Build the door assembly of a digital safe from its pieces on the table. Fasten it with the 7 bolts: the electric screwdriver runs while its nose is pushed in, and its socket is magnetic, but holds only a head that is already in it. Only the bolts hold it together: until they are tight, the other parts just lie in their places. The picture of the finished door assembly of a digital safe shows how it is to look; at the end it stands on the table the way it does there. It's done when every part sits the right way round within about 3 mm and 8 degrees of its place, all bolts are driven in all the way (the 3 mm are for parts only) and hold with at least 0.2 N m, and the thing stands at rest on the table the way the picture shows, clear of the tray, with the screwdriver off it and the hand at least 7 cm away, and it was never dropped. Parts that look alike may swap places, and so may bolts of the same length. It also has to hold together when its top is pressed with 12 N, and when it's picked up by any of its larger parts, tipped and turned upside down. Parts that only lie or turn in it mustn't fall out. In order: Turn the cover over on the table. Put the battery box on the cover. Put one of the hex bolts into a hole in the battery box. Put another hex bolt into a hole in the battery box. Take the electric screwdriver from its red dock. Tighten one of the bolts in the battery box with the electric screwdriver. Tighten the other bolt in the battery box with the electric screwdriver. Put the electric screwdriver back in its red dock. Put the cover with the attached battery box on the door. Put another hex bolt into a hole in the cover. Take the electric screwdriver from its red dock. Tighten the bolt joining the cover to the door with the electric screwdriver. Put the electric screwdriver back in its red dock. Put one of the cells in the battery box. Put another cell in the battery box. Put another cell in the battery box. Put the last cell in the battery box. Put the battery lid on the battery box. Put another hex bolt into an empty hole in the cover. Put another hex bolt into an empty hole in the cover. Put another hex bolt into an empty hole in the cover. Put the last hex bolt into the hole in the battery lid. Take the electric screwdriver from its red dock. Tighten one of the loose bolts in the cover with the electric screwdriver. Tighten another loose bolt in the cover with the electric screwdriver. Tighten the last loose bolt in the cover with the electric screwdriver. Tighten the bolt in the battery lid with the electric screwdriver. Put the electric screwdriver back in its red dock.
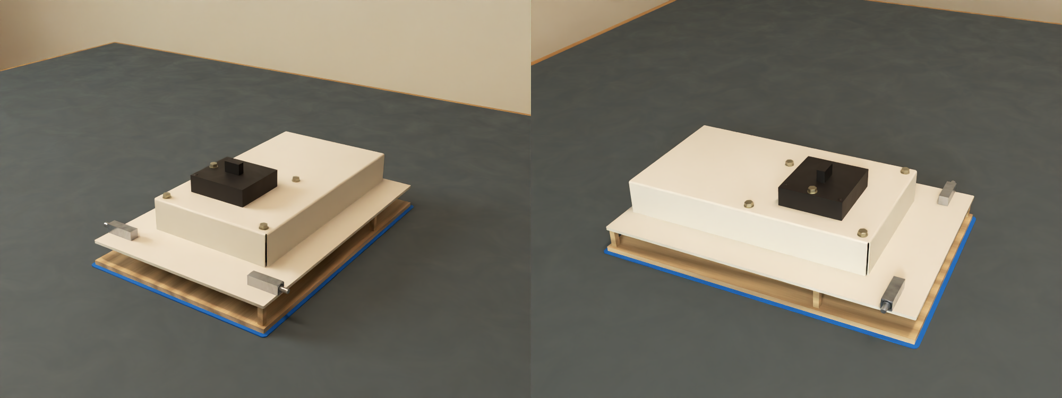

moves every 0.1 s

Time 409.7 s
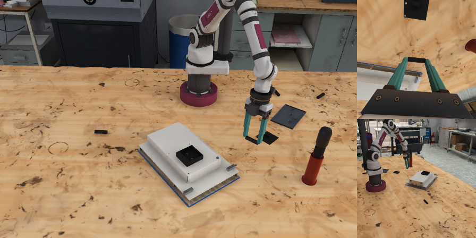C536 R567686469494599487568494427048

R477494494501518499500
R477494494501518499500
R478494495501518499500
R478494496500519500500
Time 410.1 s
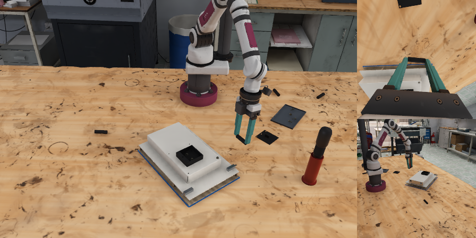C536 R557683467494599490545494411048

R478494495500519500500
R478494495501518499500
R478493496501518499500
R479494496501518499500
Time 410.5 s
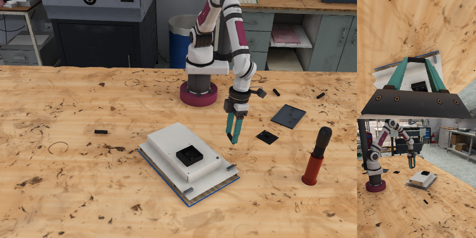C536 R547681465493600493519495402048

R478494496501518499500
R478495495500518499500
R478494495500519499500
R479494495500518499500
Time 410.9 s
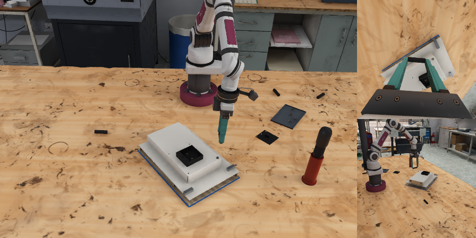C536 R537678464494600496491495401048

R479494495501518499500
R478495495501518499500
R478495495500519499500
R478494495500519499500
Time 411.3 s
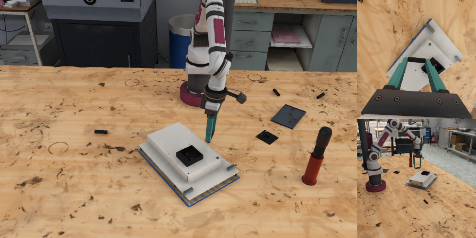C536 R528676462496600498464497407048

R478493494500518499500
R477494494500518499500
R477494494500518499500
R477494495500518499500
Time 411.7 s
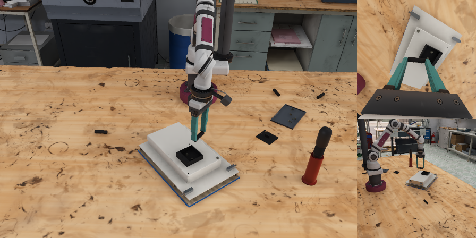C536 R518673460498600500440498420048

R477494495500518499500
R477495495500518499500
R478496495500517499500
R480498495500515500500
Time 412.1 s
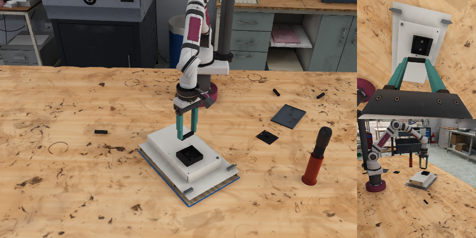C536 R510671458500600500423500436048

R487504497500509500500
R495509500500504500500
R499507500
R500503500
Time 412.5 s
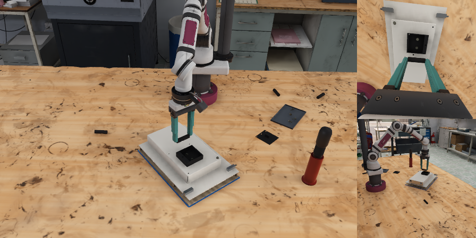C536 R507674458500600500418500443048

R500501500
hold
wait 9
R502503497501500501500
R504507493502500501500
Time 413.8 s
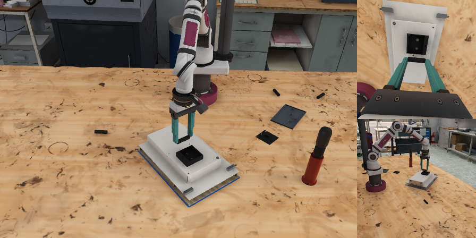C536 R507674457499600501418500443048

R505510492502500501500
R505511492501500502500
R503511495
R501510497
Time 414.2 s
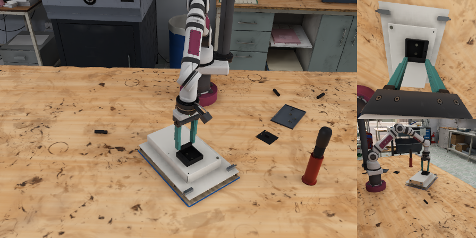C536 R509680454497600503418500443048

R500508499
R500506500
R500504500
R501503500
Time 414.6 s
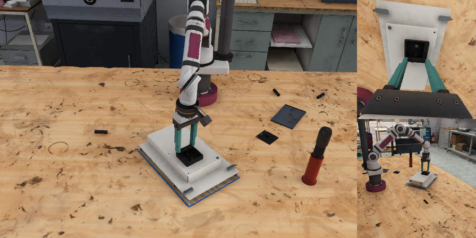C536 R509682454497600503418500443048

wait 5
R500501500
R500502500
R500503500
hold
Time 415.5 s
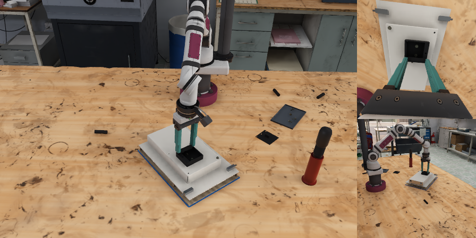C536 R509682454497600503418499443048

hold
hold
hold
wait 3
R500502501500500500500
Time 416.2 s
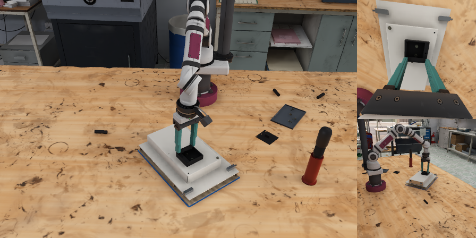C536 R509682454497600503418499443048

R500500501498500502500
R500499502497500505500
R501499502496500506500
R502500502497500505500
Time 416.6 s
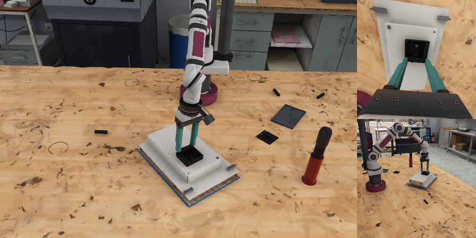C536 R509682455491600498418492443048

R503500502
R502500502
R502500502
R501501501501500499500
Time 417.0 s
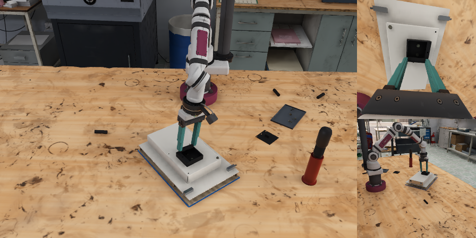C536 R510682455489599497418490443048

R501501500502500497500
R500502499503500495500
R500502500504500494500
R500502500503500495500
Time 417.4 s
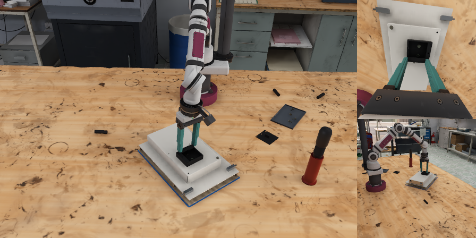C536 R510683455494600501418496443048

R500502499
hold
R500502500
hold
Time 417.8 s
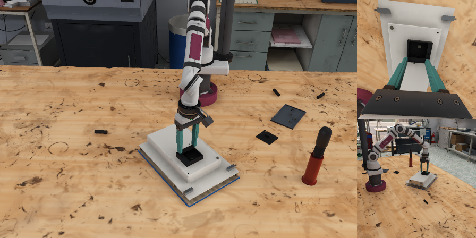C536 R510683455498600503418500443048

R500501500
hold
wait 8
R499501500
hold
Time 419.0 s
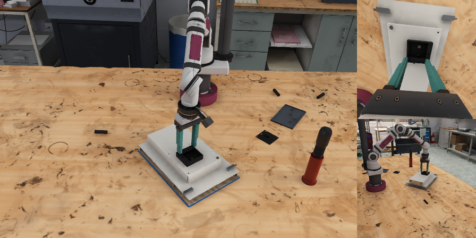C536 R510684455498600503418500443048

R499500500
R499500500
hold
hold
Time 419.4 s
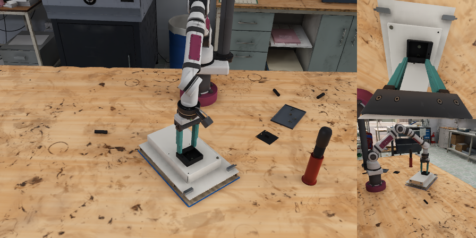C536 R510684455498600503418500443048

R499500500501500500514
R499500500501500500506
hold
hold
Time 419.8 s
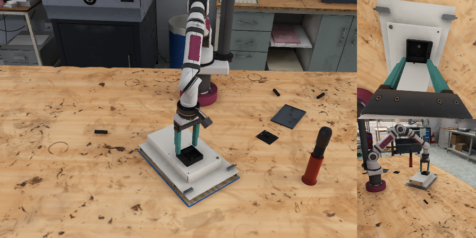C536 R510684455498600504418501443054

hold
hold
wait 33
R500495500
R499487501
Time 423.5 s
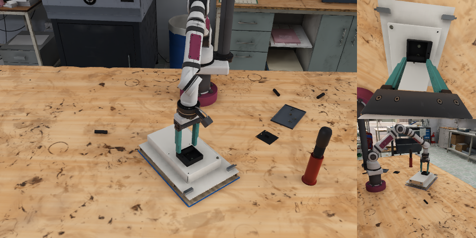C536 R510682455498600504418500443054

R490483506499501500500
R477485514499502500480
R466490520500504500500
R459495523500505500500
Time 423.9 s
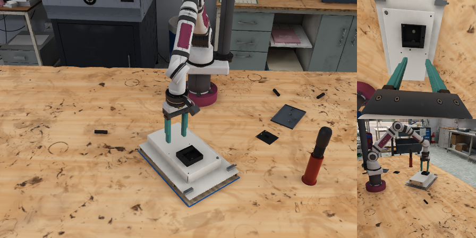C536 R501677461498600502416500446050

R455499524500505500500
R455502524501505500500
R455505524501505500500
R456508524500505501500
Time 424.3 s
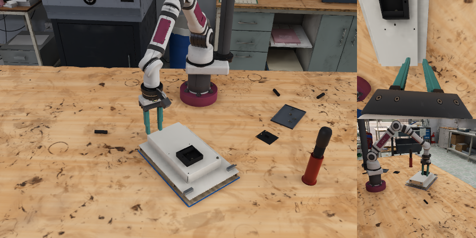C536 R482678471500600502412501452034

R457509525500505501500
R456508525500506501500
R456508525500506501500
R456509525500505501500
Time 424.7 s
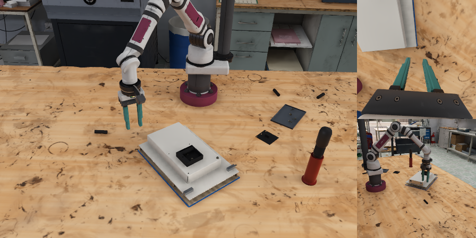C536 R462681483500600501408500460034

R456511525500505500500
R456512524500505500500
R457514524500505501500
R459516525500505501500
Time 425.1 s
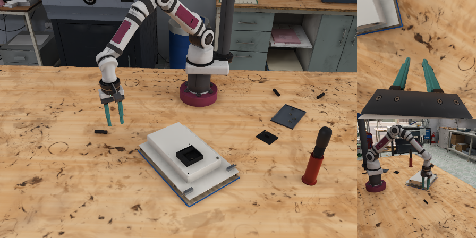C536 R444687494501600500406501467034

R461518523500505501500
R464519521500505501500
R471517516
R480513511500502501500
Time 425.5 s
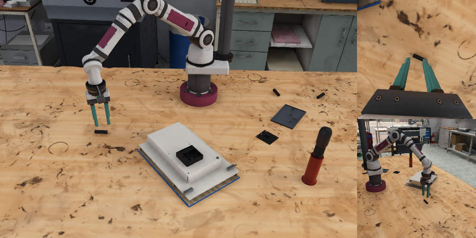C536 R430694502501600500404501472034

R489508506
hold
R499501501
hold
hold
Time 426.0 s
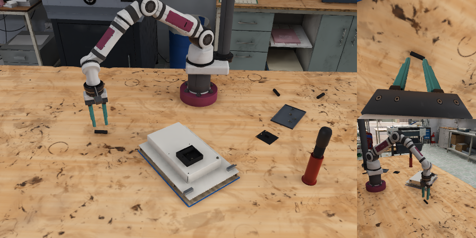C536 R428695503500600500404500473034

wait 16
R500501500
R499504500
R499507500
R499509500
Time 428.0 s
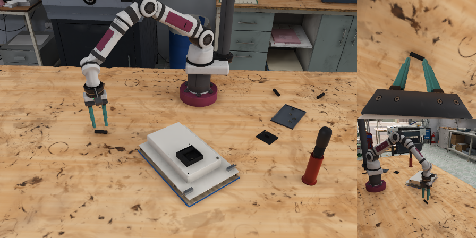C536 R428697503500600500404500473034

R499508500
R500507501
R500507501
R500506501
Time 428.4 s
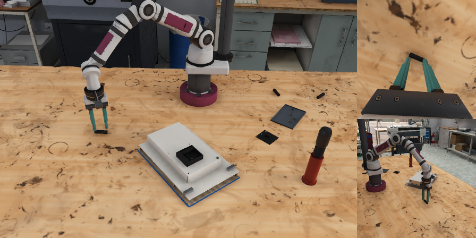C536 R428700503500600500404500473034

R500505500
R500503500
hold
R500502496
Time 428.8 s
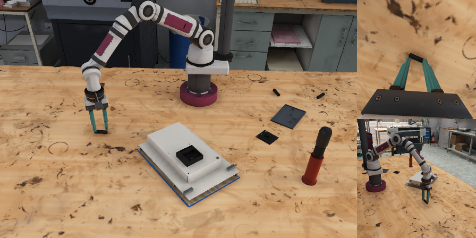C536 R428701503500600500404500473034

R500502491
R500502489
R500502488
R500501488
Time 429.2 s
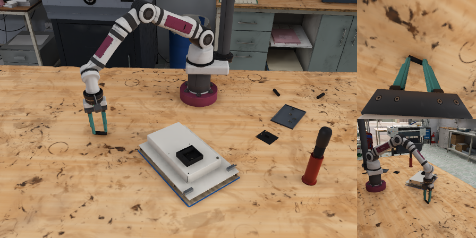C536 R428701499500600500404500473034

R500501488
R500501492500499500500
R500501497
hold
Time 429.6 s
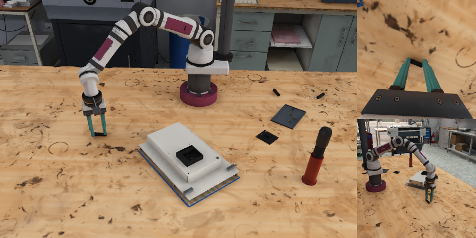C536 R428701495500600500404500472034

hold
hold
R500501500
hold
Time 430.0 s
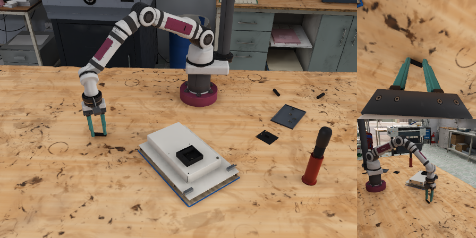C536 R428701495500600500404500472034

hold
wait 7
R500500500
R499499500
R499497500
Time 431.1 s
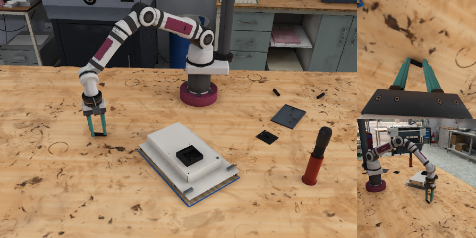C536 R427701495500600500404500472034

R499495500
R500492500
R500490500
R500490500
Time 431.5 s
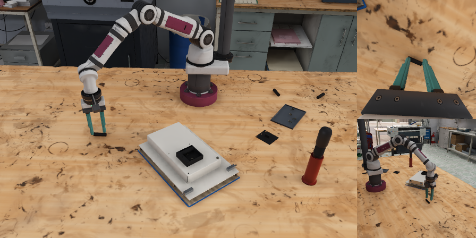C536 R427698495500600500404500472034

R500493500
hold
hold
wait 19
R500501501
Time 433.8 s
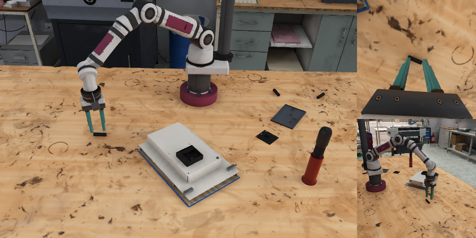C536 R427696495500600500404500472034

R501504504
R501507508
R500507510
R500506509
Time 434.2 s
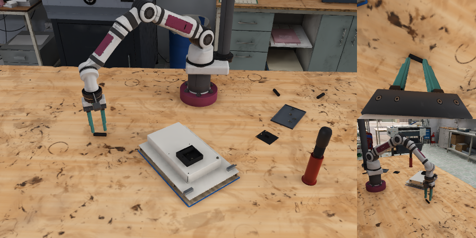C536 R428699498500600500404500472034

R500506505
R500507501
R500506500
R500504500
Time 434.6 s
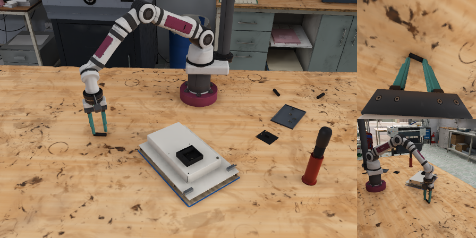C536 R428701499500600500404500472034

hold
R500502499
R500502494
R500502489
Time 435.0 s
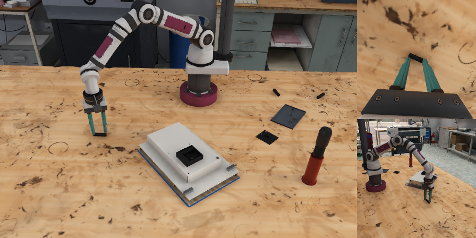C536 R427701498500600500404500472034

R500502487
R500502488
hold
hold
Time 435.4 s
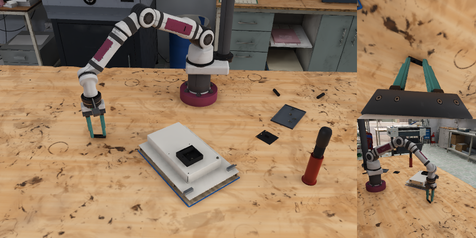C536 R427701494500600500404500472034

hold
hold
R501502500
hold
hold
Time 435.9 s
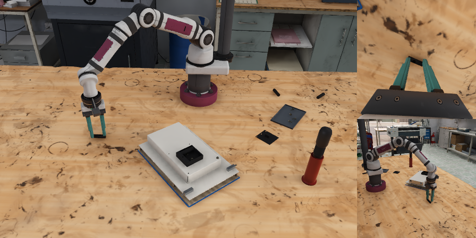C536 R427701494500600500404500472034

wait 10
R501502499
R501502496
R501503491
R501503492
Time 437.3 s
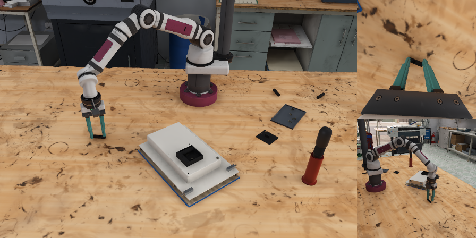C536 R427701493500600500404500472033

hold
R501502500
R501500500
R501499500
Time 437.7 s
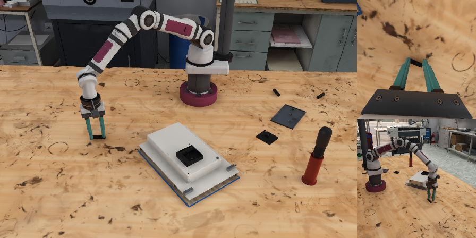C536 R427701491500600500404500472034

R500498500
R500494500
R500490500
R500490500
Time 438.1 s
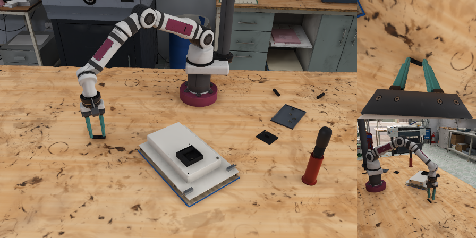C536 R427700491500600500404500472034

R500491500
R500494500
hold
hold
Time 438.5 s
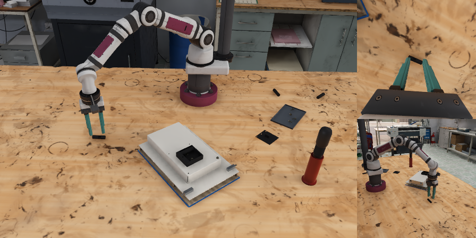C536 R427696491500600500404500472034

hold
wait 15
R500503504
R500507509
R501508511
